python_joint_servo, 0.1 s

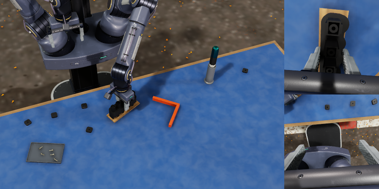R joints -22 7 13 91 -18 94 35, 356 -126 364, -1 -1 -100, 0 -100 1, 110. L joints -11 53 11 87 -36 53 -23, 508 53 41, 0 1 -100, -91 -40 0, 41. Torso joints 455. Base. Camera 1578 -271 1469, -59 23 -77, 35 94 1
right.servo_j([-0.376, 0.121, 0.220, 1.582, -0.315, 1.642, 0.606])
right.gripper.move(0.110)
left.servo_j([-0.187, 0.926, 0.195, 1.523, -0.628, 0.924, -0.394])
left.gripper.move(0.041)
torso.move(0.455)
base.move(0.000, 0.000, 0.000)

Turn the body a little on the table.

left.servo_j([-0.187, 0.929, 0.193, 1.524, -0.629, 0.919, -0.393])
left.gripper.move(0.031)
